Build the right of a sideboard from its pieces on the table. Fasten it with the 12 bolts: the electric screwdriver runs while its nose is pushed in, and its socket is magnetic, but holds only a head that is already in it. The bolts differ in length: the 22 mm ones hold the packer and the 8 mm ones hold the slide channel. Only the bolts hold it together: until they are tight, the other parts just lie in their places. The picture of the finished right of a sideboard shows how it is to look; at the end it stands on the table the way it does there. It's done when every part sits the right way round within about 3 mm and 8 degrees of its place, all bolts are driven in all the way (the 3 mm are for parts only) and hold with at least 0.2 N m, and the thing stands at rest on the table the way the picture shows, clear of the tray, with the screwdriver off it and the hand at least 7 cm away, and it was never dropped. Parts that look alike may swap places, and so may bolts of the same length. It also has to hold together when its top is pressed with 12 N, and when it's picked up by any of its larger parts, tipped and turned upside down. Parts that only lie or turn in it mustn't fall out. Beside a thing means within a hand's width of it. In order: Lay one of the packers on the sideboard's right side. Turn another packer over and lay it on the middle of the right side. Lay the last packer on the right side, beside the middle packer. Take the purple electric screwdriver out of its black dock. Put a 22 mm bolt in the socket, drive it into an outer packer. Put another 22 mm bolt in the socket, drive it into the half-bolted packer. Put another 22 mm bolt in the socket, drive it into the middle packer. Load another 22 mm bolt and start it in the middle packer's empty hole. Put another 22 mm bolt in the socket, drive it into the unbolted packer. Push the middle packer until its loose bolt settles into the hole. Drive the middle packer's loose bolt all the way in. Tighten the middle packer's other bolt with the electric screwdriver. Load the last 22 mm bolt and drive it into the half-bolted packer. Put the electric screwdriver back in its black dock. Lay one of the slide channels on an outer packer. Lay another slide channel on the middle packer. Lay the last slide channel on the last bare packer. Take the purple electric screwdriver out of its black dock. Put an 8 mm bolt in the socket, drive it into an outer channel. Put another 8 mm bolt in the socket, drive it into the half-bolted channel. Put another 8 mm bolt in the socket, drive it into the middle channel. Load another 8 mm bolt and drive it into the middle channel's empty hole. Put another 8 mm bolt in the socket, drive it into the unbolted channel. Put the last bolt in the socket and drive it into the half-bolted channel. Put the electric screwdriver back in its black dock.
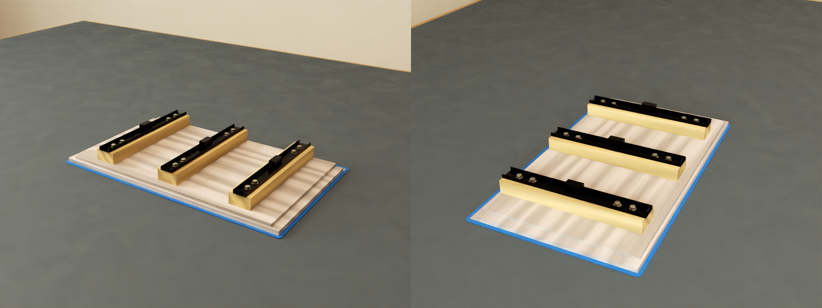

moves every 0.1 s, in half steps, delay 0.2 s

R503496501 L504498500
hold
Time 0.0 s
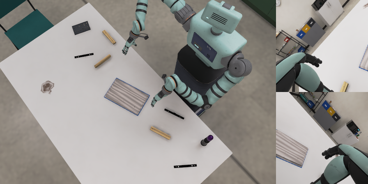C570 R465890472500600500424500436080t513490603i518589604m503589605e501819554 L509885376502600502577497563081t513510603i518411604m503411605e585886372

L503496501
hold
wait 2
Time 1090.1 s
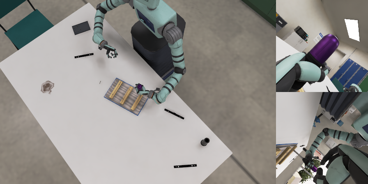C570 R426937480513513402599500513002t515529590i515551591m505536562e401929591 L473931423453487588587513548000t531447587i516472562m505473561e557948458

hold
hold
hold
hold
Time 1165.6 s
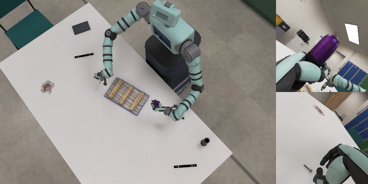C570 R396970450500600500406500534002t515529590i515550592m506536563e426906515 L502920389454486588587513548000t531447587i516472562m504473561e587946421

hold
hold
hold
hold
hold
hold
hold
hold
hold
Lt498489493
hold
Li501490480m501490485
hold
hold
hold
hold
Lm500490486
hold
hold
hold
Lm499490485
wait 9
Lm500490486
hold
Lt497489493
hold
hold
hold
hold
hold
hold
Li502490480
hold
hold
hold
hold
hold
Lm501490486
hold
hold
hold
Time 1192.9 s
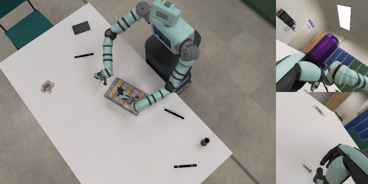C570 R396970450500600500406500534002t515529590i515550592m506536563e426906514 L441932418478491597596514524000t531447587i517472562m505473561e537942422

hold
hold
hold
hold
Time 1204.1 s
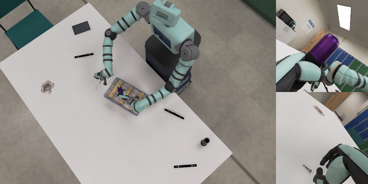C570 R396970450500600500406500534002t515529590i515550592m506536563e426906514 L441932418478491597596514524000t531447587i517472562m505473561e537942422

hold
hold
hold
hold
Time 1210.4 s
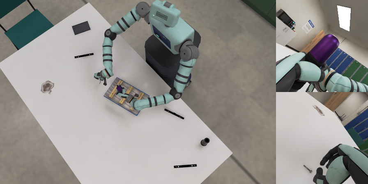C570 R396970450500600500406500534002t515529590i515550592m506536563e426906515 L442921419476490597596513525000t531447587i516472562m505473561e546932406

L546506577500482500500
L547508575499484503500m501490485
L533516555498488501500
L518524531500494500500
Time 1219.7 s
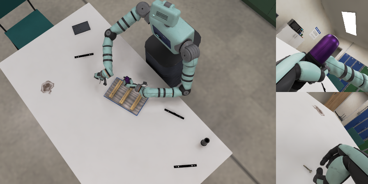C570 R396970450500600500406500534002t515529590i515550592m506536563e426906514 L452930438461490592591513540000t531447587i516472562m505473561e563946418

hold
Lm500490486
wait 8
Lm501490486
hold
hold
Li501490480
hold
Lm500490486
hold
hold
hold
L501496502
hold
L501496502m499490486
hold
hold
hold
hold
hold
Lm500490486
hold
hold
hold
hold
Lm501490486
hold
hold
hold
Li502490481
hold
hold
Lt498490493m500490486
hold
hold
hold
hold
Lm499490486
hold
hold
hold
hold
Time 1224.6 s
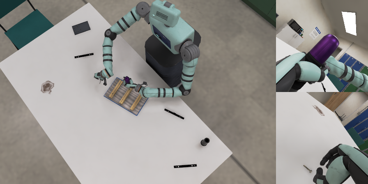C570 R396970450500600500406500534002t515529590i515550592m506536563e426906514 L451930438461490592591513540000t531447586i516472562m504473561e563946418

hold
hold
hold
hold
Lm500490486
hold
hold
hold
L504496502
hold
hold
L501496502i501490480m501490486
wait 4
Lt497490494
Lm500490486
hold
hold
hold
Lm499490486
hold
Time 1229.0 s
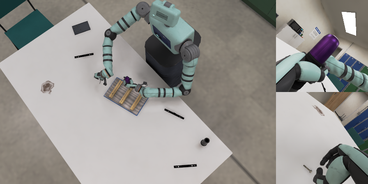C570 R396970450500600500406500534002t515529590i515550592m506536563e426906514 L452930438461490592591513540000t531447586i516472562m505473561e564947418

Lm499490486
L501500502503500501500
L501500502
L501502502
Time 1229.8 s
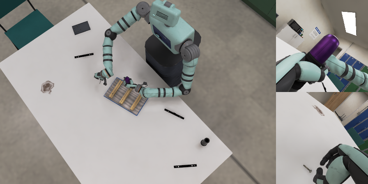C570 R396970450500600500406500534002t515529590i515550592m506536563e426906514 L452931438461490592591513540000t531446586i516472562m504473561e563947419

hold
hold
L501502502m500490486
hold
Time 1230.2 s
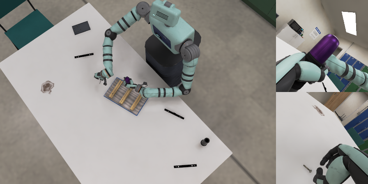C570 R396970450500600500406500534002t515529590i515550592m506536563e426906514 L452931438461490592591513540000t531446586i516472562m504473561e563947419

hold
hold
L501502502i501490480
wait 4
L501504502
hold
L501502502
hold
hold
Lt497490494
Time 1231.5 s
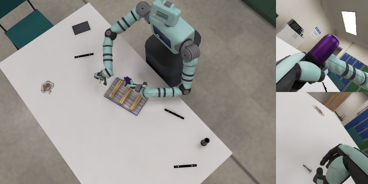C570 R396970450500600500406500534002t515529590i515550592m506536563e426906514 L452932438461491592591513540000t531446586i516472562m505473561e563947419

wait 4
Le484536564
hold
L501504502m500490485
hold
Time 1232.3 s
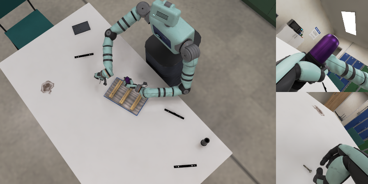C570 R396970450500600500406500534002t515529590i515550592m506536563e426906514 L452932438461490592591513540000t531447586i516472562m505473561e562951426

hold
hold
hold
hold
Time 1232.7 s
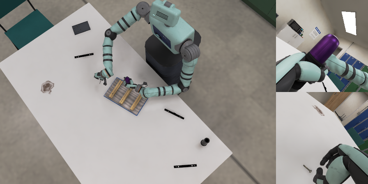C570 R396970450500600500406500534002t515529590i515550592m506536563e426906514 L452932438461490592591513540000t531447586i516472562m505473561e562951426

hold
hold
hold
hold
hold
hold
hold
hold
hold
hold
hold
Lt498490494
hold
hold
hold
hold
hold
hold
hold
hold
hold
hold
hold
hold
hold
hold
hold
hold
hold
hold
hold
hold
hold
hold
hold
hold
hold
Lt497489493
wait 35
Li502490481
hold
hold
hold
R501504497500498500500
R500516488500494500500 Lt498490493
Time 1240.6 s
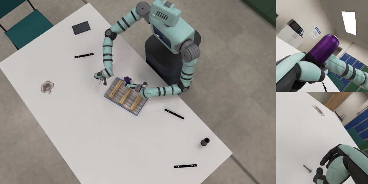C570 R396970450500600500406500534002t515529590i515550592m506536563e426906514 L452932438461491592591513540000t531447587i517472562m505473561e562951426

R502524483499492498500
R504522486499494498500
R503518494500496500500 Li501490481
R502514499
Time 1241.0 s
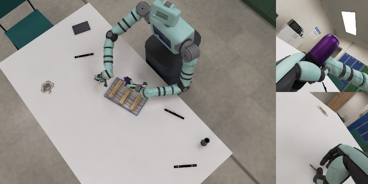C570 R397975447501600500405500530002t515529590i515550592m506536563e429908511 L452932438461491592591513540000t531447586i517472562m505473561e562951426

R500508500
R503502501
hold
R501498502
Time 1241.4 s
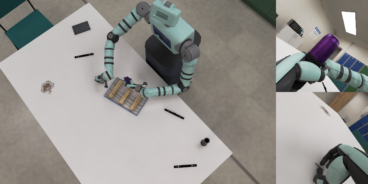C570 R397977446500600500404500529002t515529590i515550592m506536563e430910510 L452932438461490592591513540000t531446586i516472562m505473561e562951426

Rt500505500i500495500
hold
Ri501495500 Lt497490494
Rt500503500i501495499
Rt500503500
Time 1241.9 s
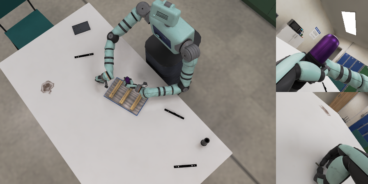C570 R397977446500600500404500529000t515533590i515546592m506536563e430910510 L452932438461490592591513540000t531446586i516472562m505473561e562951426

Rt500500499i500499499
Rt500502498i500498498m500500498
Rm500500497
Ri501497499
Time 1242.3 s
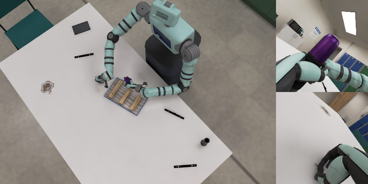C570 R397977446500600500404500529000t515533590i516544592m506536562e430910510 L452932438461490592591513540000t531447586i516472562m505473561e562951426

Rm500500497
Rt501503499m500500497
hold
Rm500500498
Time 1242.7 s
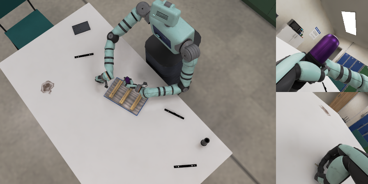C570 R397977446500600500404500529000t515533590i517544592m506536559e430910510 L452932438461490592591513540000t531447586i516472562m505473561e562951426

Lm499490485
Rm500501499
hold
hold
hold
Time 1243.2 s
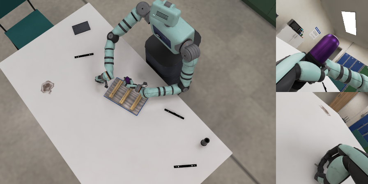C570 R397977446500600500404500529000t515533590i517544592m506537556e430910510 L452932438461490592591513540000t531447586i516472562m504473561e562951426

Lm500490485
Li501490480
hold
hold
hold
hold
hold
hold
hold
Lm500490485
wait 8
Rt501503498
L501502502
L501500502
L501496502502500499500
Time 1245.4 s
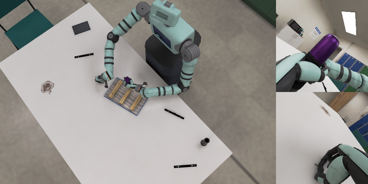C570 R397977446500600500404500529000t515533590i517544592m506537556e430910510 L452932438461490592591513540000t531447586i516472562m505473561e562951426

L501494502
L503492501
L503484501501500502500
L501470502
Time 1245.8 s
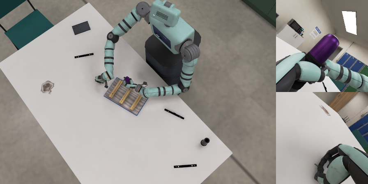C570 R397977446500600500404500529000t515533590i517544592m506537556e430910511 L452931438461491592591513540000t531447586i516472562m505473561e562951425

L501452502
L505436502
L508422498
L509412492
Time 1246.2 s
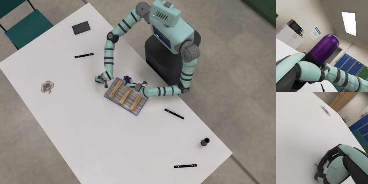C570 R397977446500600500404500529000t515533590i517544592m506537556e430910511 L452924438461490592591513540000t531447586i516472562m504473561e562948420

L512404489
L513400490
L513400490
L513408490500500500500m501490485
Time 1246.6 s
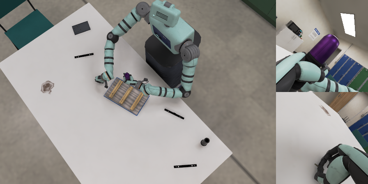C570 R397977446500600500404500529000t515533590i517544592m506537556e430910511 L454904435461490592591513540000t531447586i516472562m504473561e563937406

L515422489
L514436488
L514458485i502490481m500490485
L516490484
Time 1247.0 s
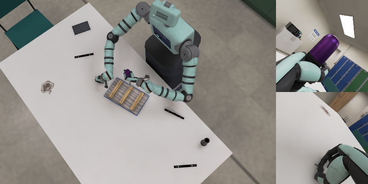C570 R397977446500600500404500529000t515533590i517544592m506537556e430910511 L457886432461490591591512540000t531447586i516472562m505473561e563924396

L518524483
L518558483501500502500
L517572486
L514562488
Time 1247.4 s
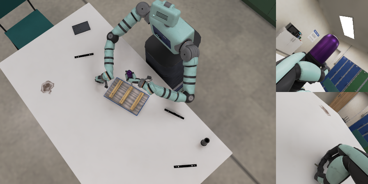C570 R397977446500600500404500529000t515533590i517544592m506537556e430910511 L460888428461489591591512540000t531447586i516472562m505473561e567930400

L508540493
hold
L501500502
hold
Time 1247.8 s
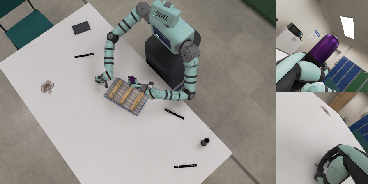C570 R397977446500600500404500529000t515533590i517544592m506537556e430910511 L463900425461488591591513540000t531447586i516472562m505473561e570937407

hold
hold
R500496504t501502499i500498499
R500492504502500499500 Lm499490485
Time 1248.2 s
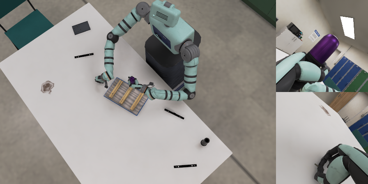C570 R397977446500600500404500529000t515533590i517544592m506537556e430910511 L463900425461488591591513540000t531447586i516472562m505473561e570937407

R503482505511496499500m500500501
R505470504521486497500
R506466503529476498500t500501499m500499501e506478478
R510468506530468499500m500499501
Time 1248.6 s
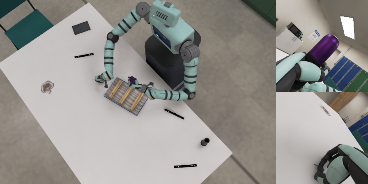C570 R397975447501600506404500526000t516533590i517544592m506537556e430908509 L463900425461488591591513540000t531447586i516472562m504473561e570937407

R513472507530464499500i500499499 Lm500490485
R516474507531464501500m500500501
R516474507530464504500
R517474509527464508500
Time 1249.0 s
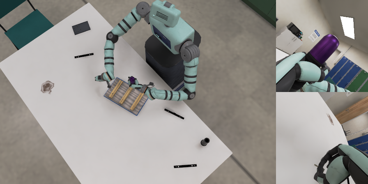C570 R399970448499596526400497505000t515533590i516544592m506536558e430905508 L463900425461488591591513540000t531447586i516472562m504473561e570937407

R517476509525464511500
R517478509525464516500
R517476509525464516500
R517476509523466517500
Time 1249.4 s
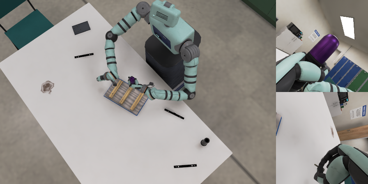C570 R402964450480587545404493472000t515533590i516544591m506537558e428902509 L463900425461488591591513540000t531447586i516472562m504473561e570937407

R517476509522466519500e494484501
R518476511522464519500m500500501
R518478511522464519500
R519478512523464521500 Lm501490486
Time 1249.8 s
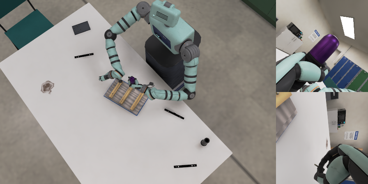C570 R405959452455573551418487445000t515533590i516544591m506537558e426899510 L463900425461488591591513540000t531447586i516472562m504473561e570938407

R517478513522464522500
R514478513522464522500
R514478513522464522500
R516478512522464522500e493474504
